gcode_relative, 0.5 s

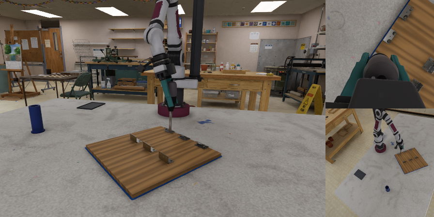R 312 42 132, 6 32 -95, 98 -17 0, 38. Camera 1015 151 295, -95 -20 -26, -21 98 2

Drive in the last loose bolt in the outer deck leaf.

G91 G1 X-0.7 Y-0.9 Z6.4 A0.0 B0.0 C0.0 S27.8
